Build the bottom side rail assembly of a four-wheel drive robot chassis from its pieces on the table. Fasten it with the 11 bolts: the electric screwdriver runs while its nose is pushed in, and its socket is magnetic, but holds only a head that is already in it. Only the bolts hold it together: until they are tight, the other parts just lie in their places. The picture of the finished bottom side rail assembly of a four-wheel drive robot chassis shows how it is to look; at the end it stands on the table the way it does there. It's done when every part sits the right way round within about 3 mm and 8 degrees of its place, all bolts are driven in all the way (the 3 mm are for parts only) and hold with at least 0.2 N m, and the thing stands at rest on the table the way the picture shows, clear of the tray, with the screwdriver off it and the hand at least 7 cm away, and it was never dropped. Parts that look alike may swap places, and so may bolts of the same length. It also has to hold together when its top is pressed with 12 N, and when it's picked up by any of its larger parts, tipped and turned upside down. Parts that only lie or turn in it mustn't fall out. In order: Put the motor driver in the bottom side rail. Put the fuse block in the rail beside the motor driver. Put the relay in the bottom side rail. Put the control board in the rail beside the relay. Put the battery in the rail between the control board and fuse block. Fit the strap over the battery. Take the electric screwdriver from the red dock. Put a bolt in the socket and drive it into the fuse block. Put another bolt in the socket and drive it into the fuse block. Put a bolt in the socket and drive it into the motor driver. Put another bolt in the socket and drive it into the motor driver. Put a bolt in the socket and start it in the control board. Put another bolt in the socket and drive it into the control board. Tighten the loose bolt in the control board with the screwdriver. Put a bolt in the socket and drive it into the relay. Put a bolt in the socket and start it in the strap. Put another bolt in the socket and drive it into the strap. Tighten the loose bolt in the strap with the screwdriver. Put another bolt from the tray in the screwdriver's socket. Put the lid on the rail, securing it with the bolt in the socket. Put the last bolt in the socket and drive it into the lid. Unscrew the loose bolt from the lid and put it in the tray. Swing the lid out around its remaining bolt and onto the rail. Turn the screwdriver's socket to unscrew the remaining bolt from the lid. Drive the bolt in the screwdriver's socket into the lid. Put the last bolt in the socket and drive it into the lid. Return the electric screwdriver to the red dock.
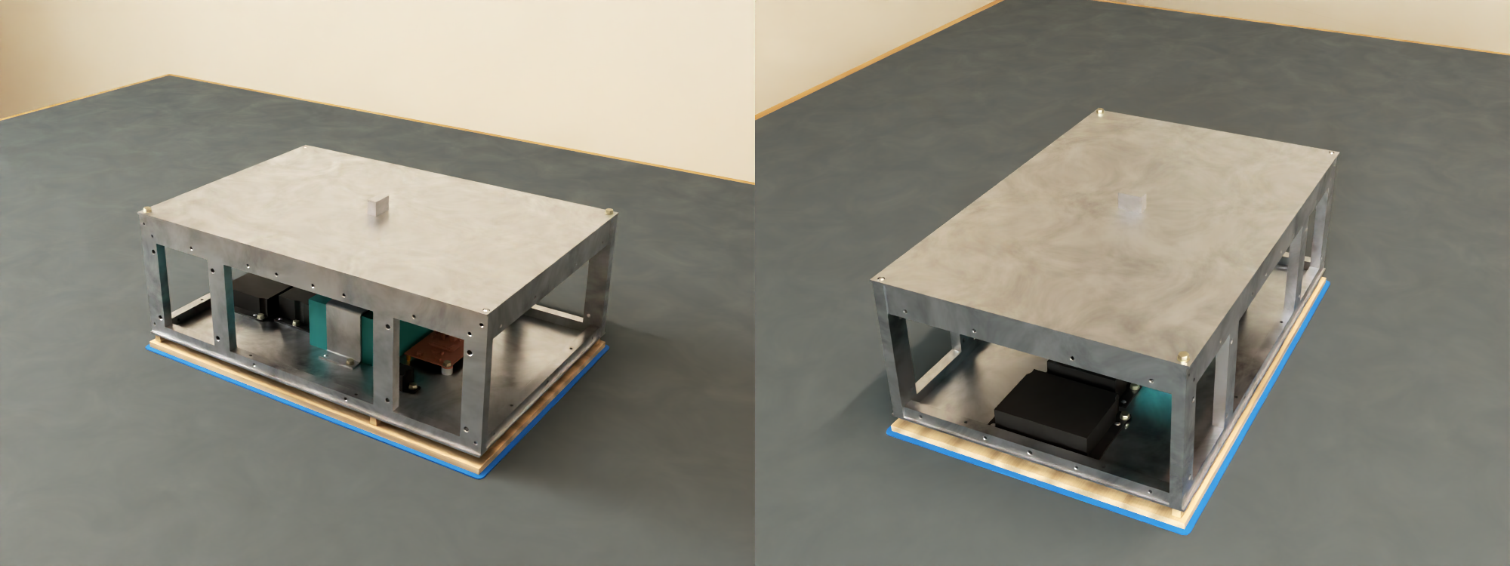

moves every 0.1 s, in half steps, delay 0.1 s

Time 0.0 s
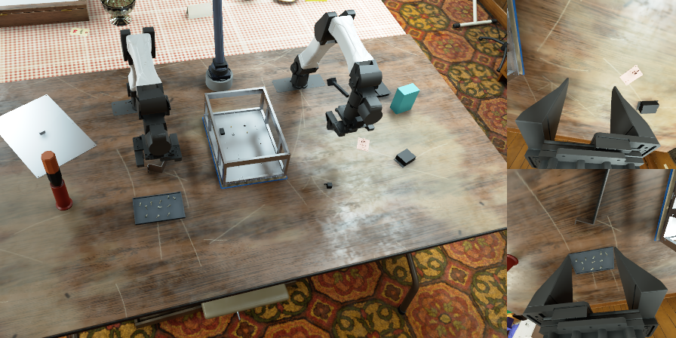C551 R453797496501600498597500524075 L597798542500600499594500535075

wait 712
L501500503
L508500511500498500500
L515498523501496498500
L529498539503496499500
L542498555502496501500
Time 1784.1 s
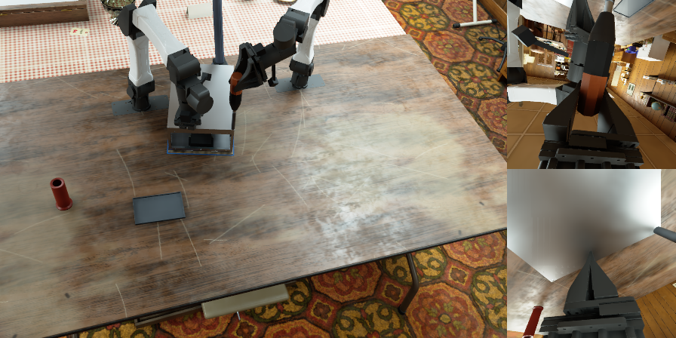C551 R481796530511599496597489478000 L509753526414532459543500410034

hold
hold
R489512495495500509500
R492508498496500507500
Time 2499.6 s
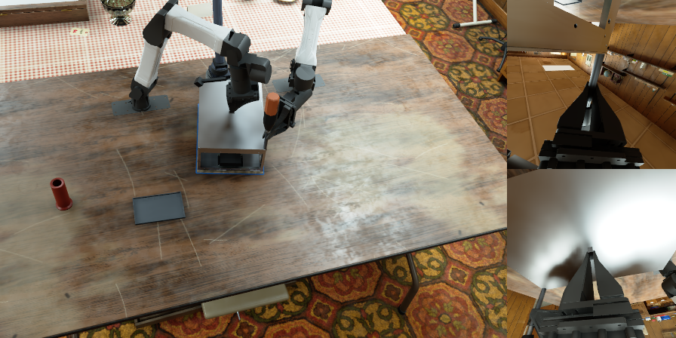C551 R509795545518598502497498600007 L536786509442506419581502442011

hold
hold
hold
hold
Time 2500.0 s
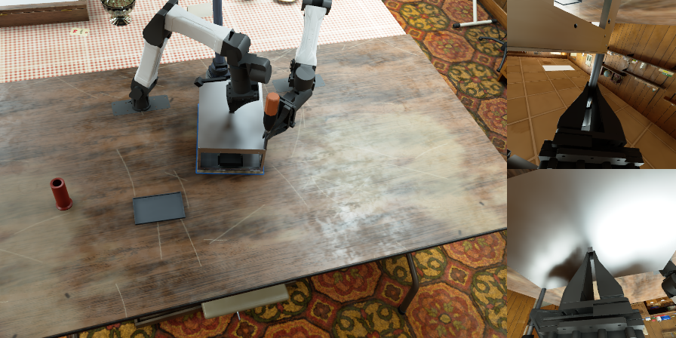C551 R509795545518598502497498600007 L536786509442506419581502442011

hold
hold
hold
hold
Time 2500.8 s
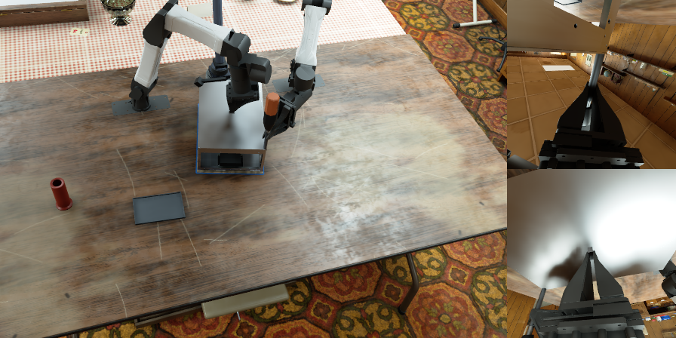C551 R509795545518598502497498600007 L536786509442506419581502442011

hold
hold
hold
L505490491
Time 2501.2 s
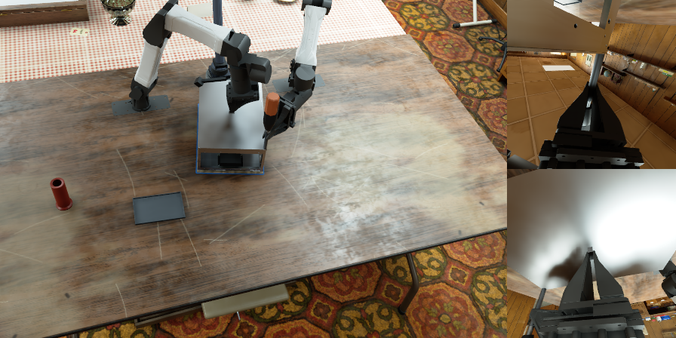C551 R509795545518598502497498600007 L536786509442506419581502442011

R498508495 L502488492497494505500
R497506496499502502500 L501486494496496504500
R496506498 L500484496494498504500
R496506500501502503515 L498484495494498504524
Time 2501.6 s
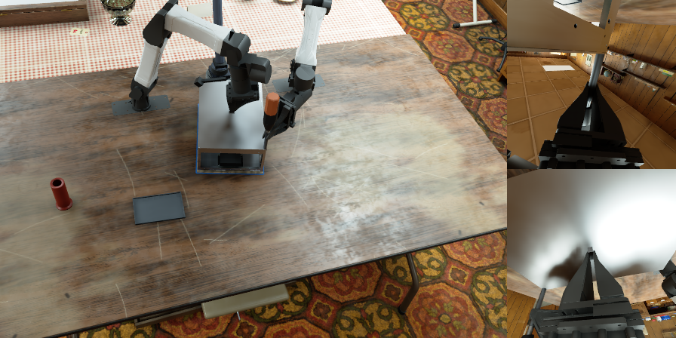C551 R509795545518598502497498600007 L536786509442506419581502442011

hold
R496504500 L500486496
hold
hold
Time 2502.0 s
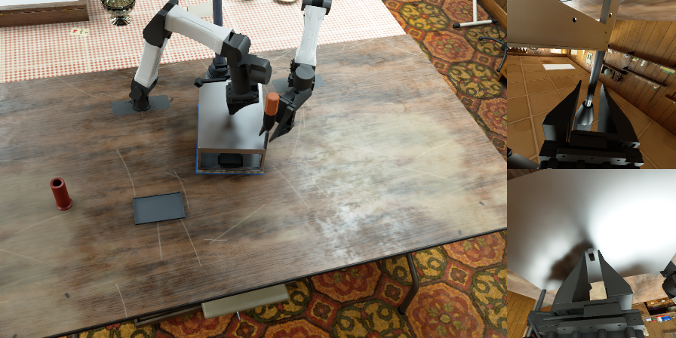C551 R508795545518598503497498600022 L536785508442505419582501442035

hold
hold
hold
hold
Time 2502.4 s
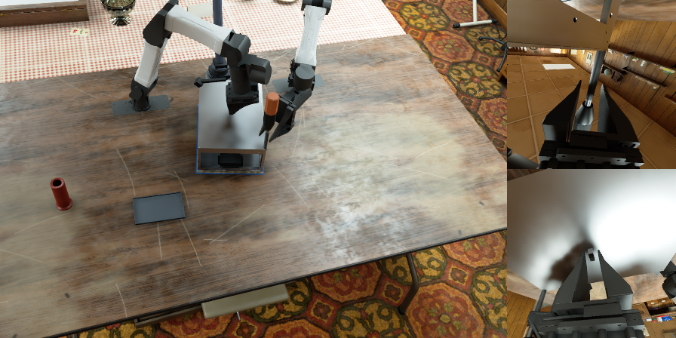C551 R508795545518598503497498600022 L536785508442505419582501442035

hold
hold
hold
hold
hold
R498502499499500502500
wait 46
R497498501 L504492500
R497492501 L508492506
R496484503499502502500 L512492513
R495474509 L518492518499500502500
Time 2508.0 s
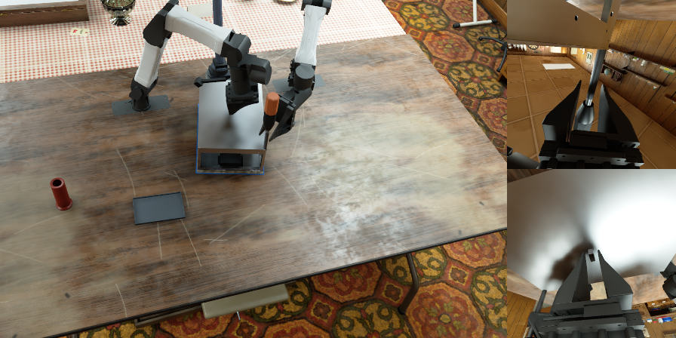C551 R508795545517598502497498600022 L536785509442504418582501442035

R491470522498500504500 L526488520500500500500
R486470538497500505500 L534482517504500500500
R477476555497500510500 L543474508510498503500
R468486569497500510496 L549466500516494508500
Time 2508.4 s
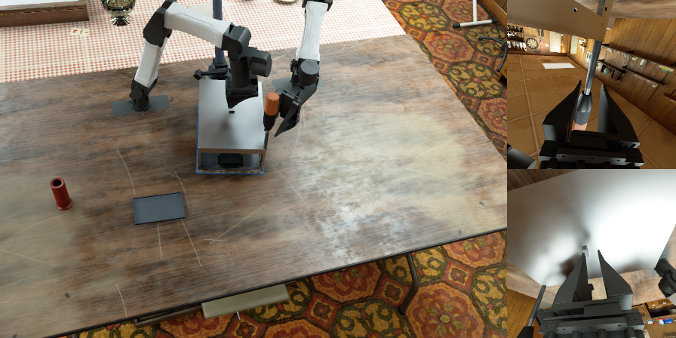C551 R507790549515599502498499600022 L540782512443504418582502443035

R456496579496500512500 L548460497521492513500
R446506580496500512497 L545458500527488518500
R435512579496500512500 L537462507529486523500
R426512579497498510500 L526468515529486526500
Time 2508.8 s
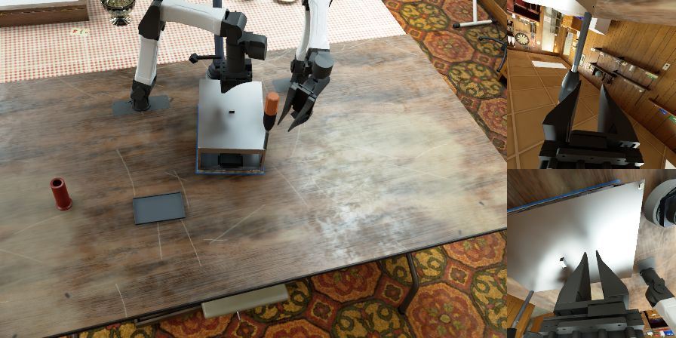C551 R500789563508600500497500600016 L549775512447511416584515449035

R426508570497498510500 L515476519529486526500
R433506558498496508500 L512482520529486526500
R445506542499496506500 L510488521529486526500
R461504529 L506492523529486526500
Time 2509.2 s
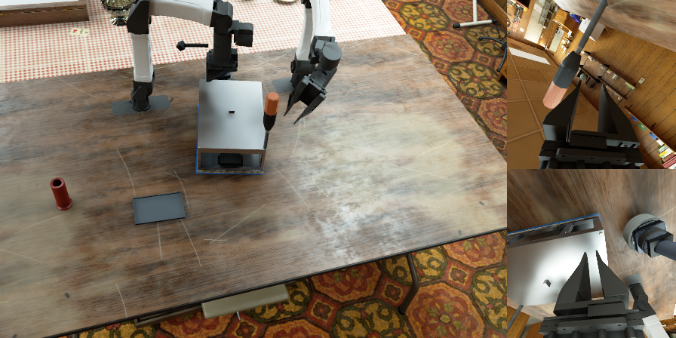C551 R486791577502600499495501600016 L552770516452519414584538462035

R476504517498498504500 L503494526529486526500
L502496528529486526500
L501500530531486527500
L501504530529486526500
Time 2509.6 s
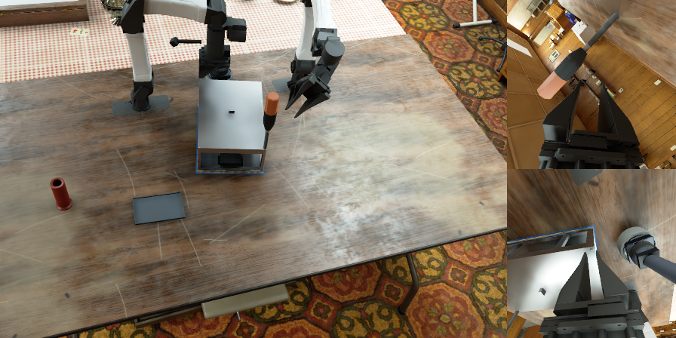C551 R481792581500600498494502600016 L552768521456528415579558479035

L499506529529486526500
L498508530529488526500
L495512531532488525500
L495514533532488525500
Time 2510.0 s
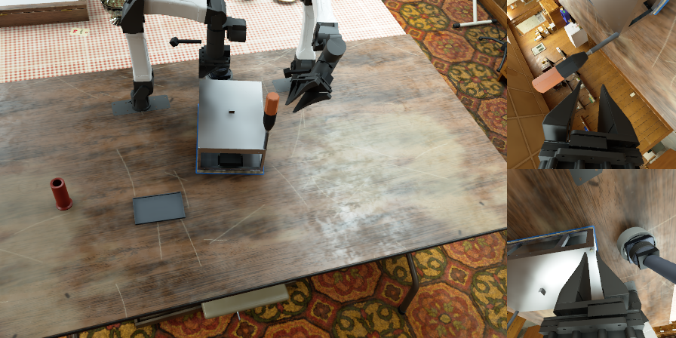C551 R481792581500600498494502600016 L552768527458538417569572498035

L493514532532488525500
L492516534532488525503
L492520534533488523500
L491522536533488523496
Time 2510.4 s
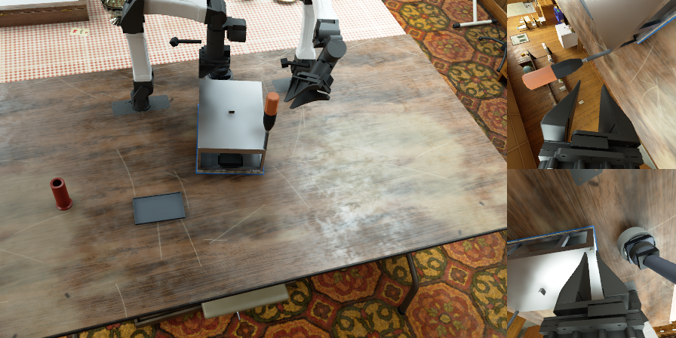C551 R481792581500600498494502600016 L550770533458548423556581520038

L491524536534490522500
L491526536534490522500
L492526534534490522500
L490526533536490522500
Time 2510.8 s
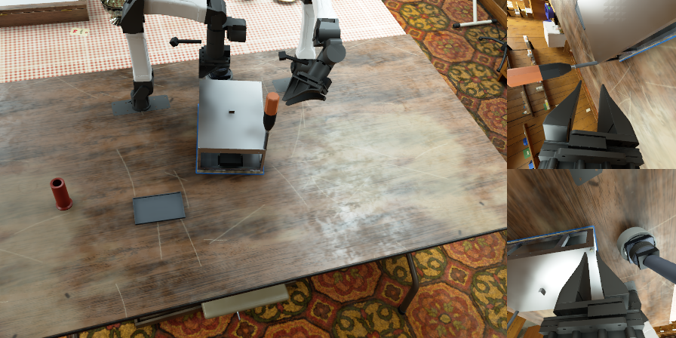C551 R481792581500600498494502600016 L549774540456558432542581542034

L491526536536490522500
L491530536537490521503
L491532536535492520500
L488532537538492519500
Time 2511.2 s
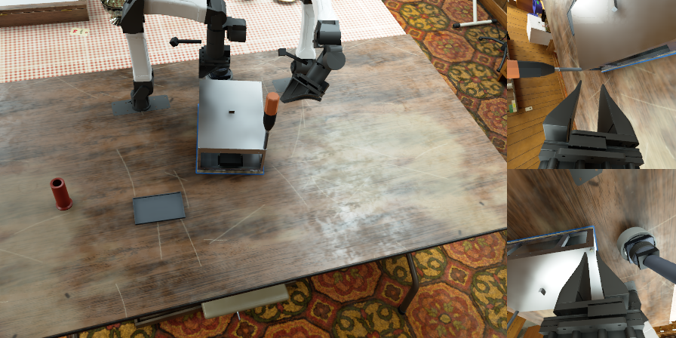C551 R481792581500600498494502600016 L547778546452566443527573562034

L488532537538492519496
L491534536538492519500
L489534535538494519500
L486534536538496519500
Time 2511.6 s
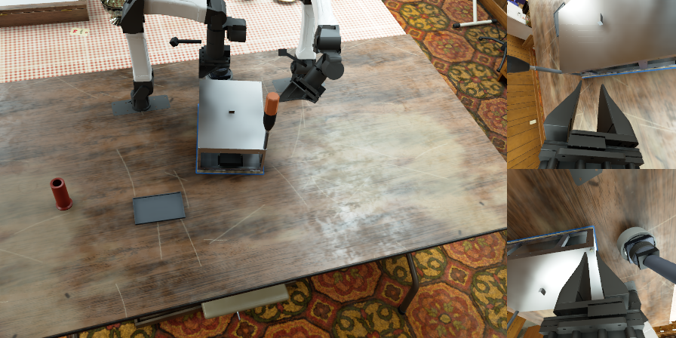C551 R481792581500600498494502600016 L545782551447572455517561577033

L486536536538496517500
L487538534538496517500
L490542533539496515500
L492544534539498515500
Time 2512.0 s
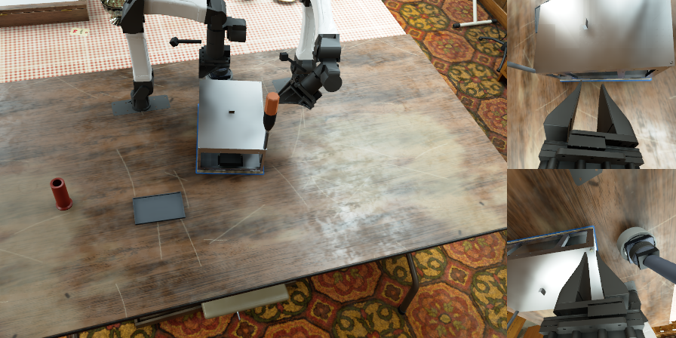C551 R481792581500600498494502600016 L543788557439574471508542591033

L495550536540502514500
L498560535538504513500
L499562533536506509500
L500562531532510507500
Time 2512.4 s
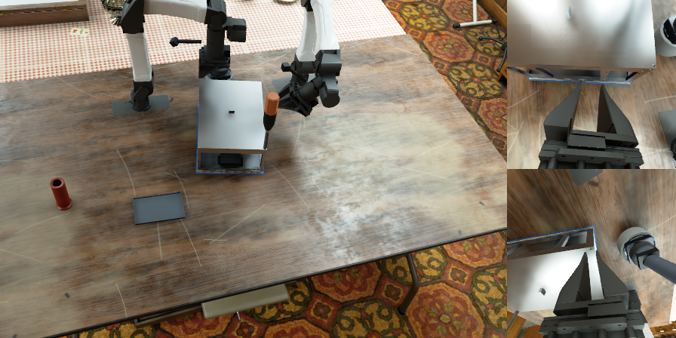C551 R481792581500600498494502600016 L543798563432573492505515599033

L501550525524510505500
L503540517516508504500
L502524510508506502500
L502512505504504500500
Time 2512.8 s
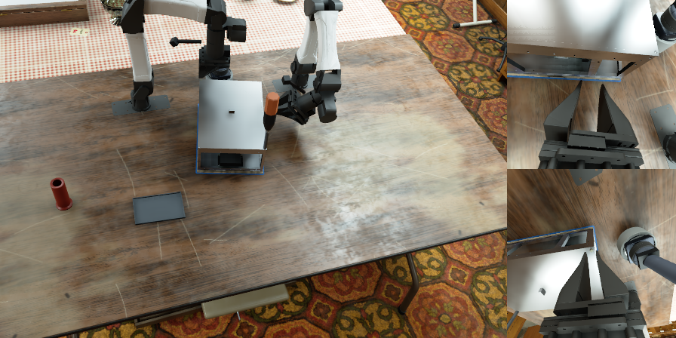C551 R481792581500600498494502600016 L543807566429570507510499600033

hold
hold
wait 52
R501504498
R504508497498500499500
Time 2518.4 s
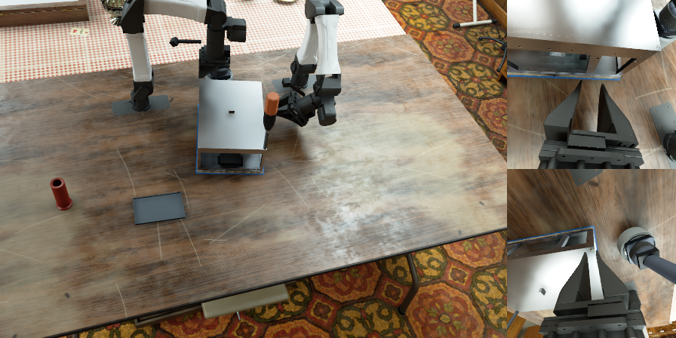C551 R481792581500600498494502600016 L543809567429570510511498599033

R508510497
R510510498
R506510501498498499500
R503508499
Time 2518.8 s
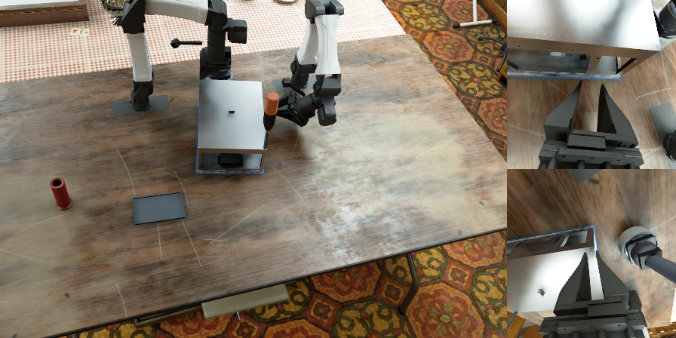C551 R482793581500600498494502600016 L543809567429570510511498599033

R500508500
R500508500500500500500
hold
hold
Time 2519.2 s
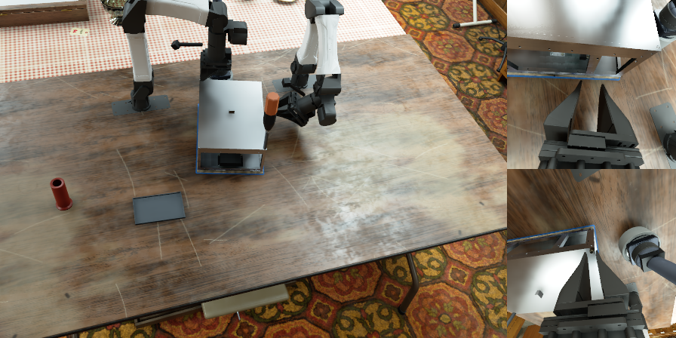C551 R482795581500600497493503600016 L543809567429570510511498599033

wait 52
R498500499
R498500499500500500497
hold
R500500500500500500497
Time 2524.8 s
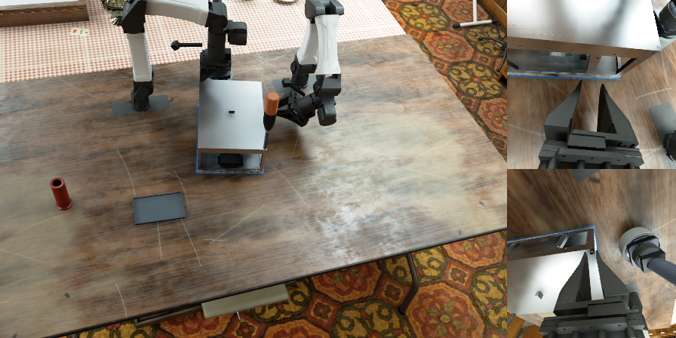C551 R482795581500600497493503600013 L543809567429570510511498599033

hold
R500500500500500500497
hold
R501500498500500500497
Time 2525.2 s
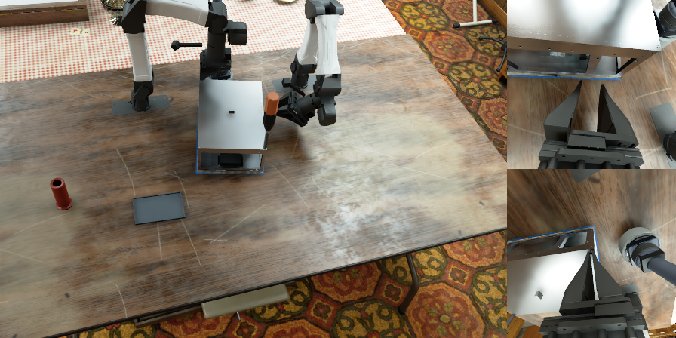C551 R482795581500600497493503600005 L543809567429570510511498599033

hold
hold
R500500500498498499507
hold
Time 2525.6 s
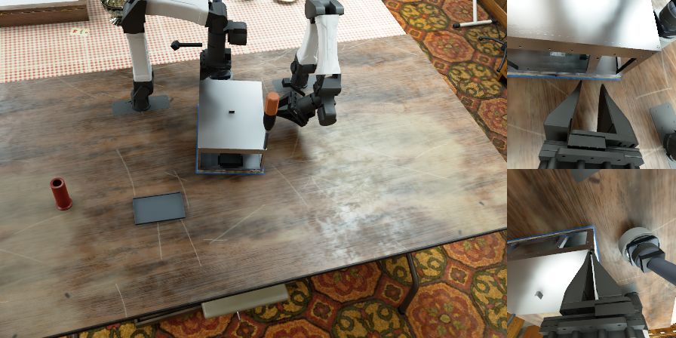C551 R482795581500600497493503600004 L543809567429570510511498599033

R501500498500500500500
hold
hold
hold
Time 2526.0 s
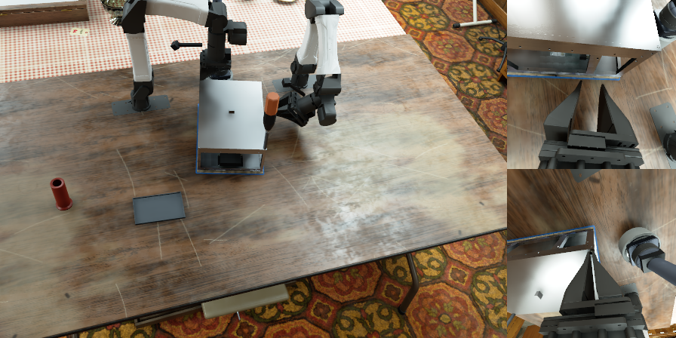C551 R482795581500600497493503600005 L543809567429570510511498599033

hold
hold
hold
hold
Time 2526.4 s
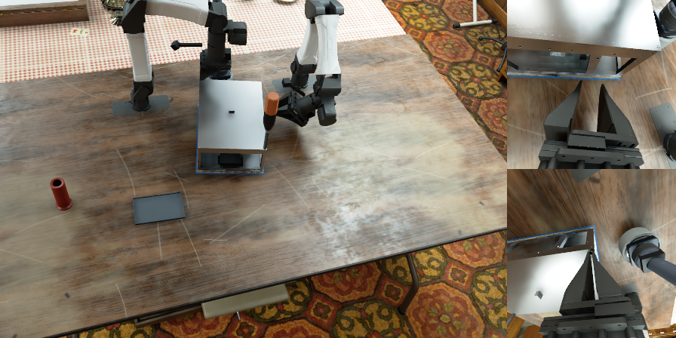C551 R482795581500600497493503600005 L543809567429570510511498599033

hold
hold
R500500500500486500500
R500500500500472500500
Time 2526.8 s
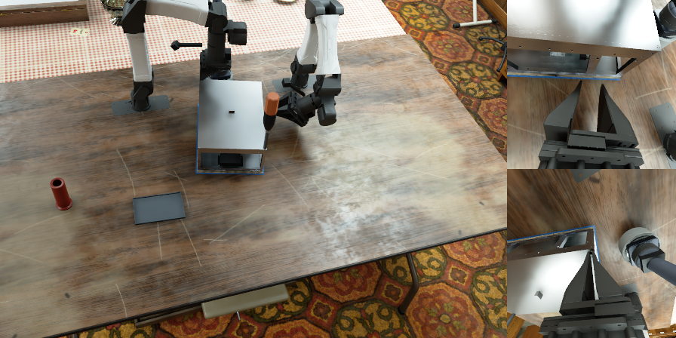C551 R482795581500600497493503600005 L543809567429570510511498599033

R501500498500456500500
R501500498500444500500
R501500498500438500500
R501500498500436500500
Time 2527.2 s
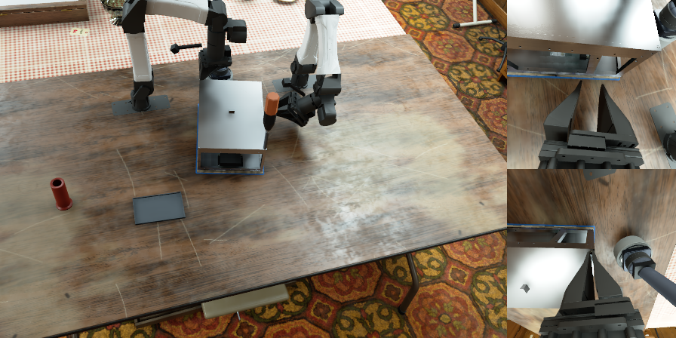C551 R482795581500600498469502595005 L543809567429570510511498599033

R501500498500434500500
R501500498500432500500
R501500498500450500500
hold
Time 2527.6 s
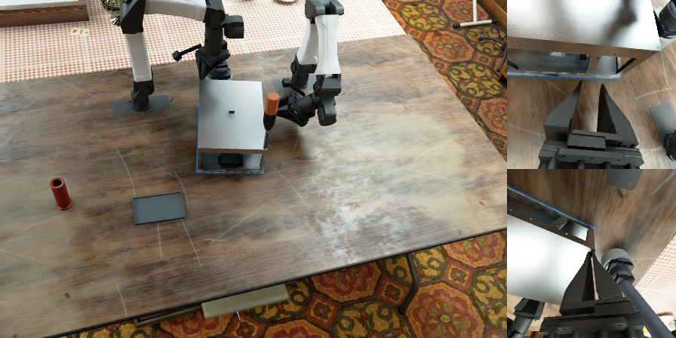C551 R483795582501600499432502574005 L543809567429570510511498599033

hold
R499500497498498499500
hold
hold
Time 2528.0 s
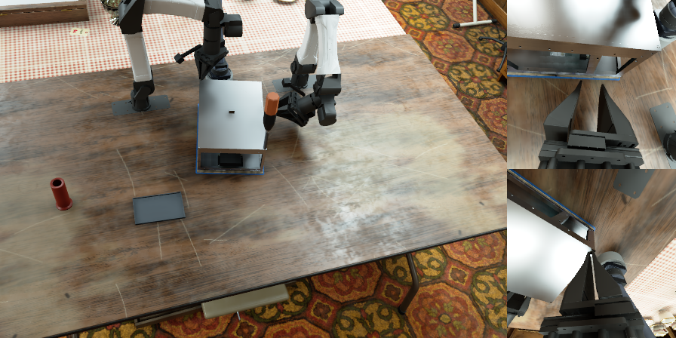C551 R483795582501600499425502566005 L543809567429570510511498599033

hold
hold
hold
hold
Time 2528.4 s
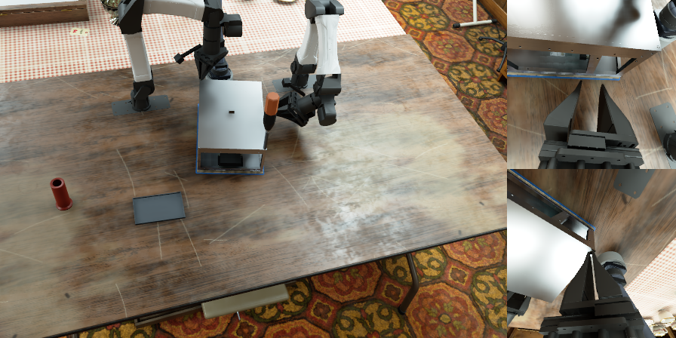C551 R483795582501600499425502566005 L543809567429570510511498599033

hold
hold
hold
hold
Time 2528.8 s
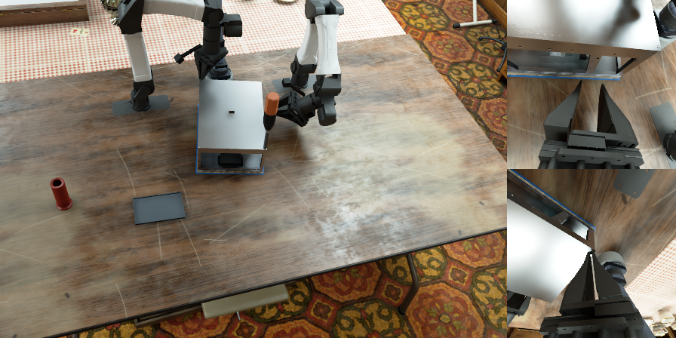C551 R483795582501600499425502566005 L543809567429570510511498599033

hold
hold
hold
hold
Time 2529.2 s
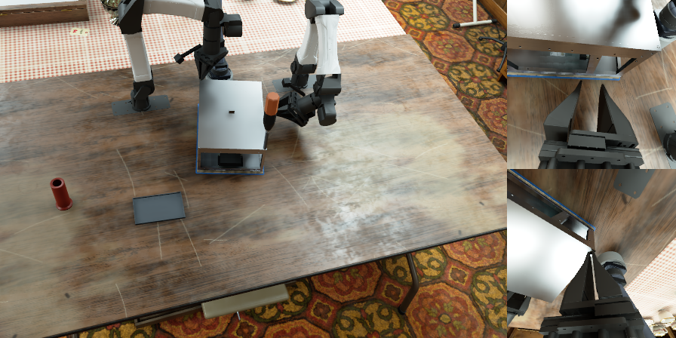C551 R483795582501600499425502566005 L543809567429570510511498599033

hold
hold
hold
hold
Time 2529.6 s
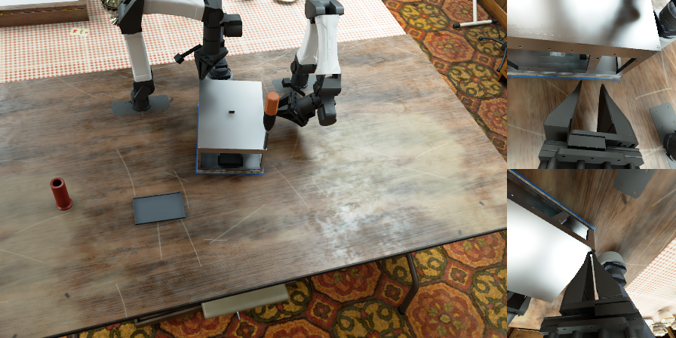C551 R483795582501600499425502566005 L543809567429570510511498599033

hold
hold
hold
hold
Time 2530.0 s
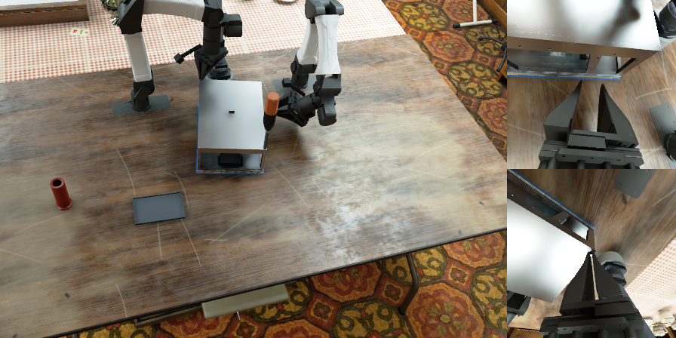C551 R483795582502600499425502566005 L543809567429570510511498599033

hold
hold
hold
hold
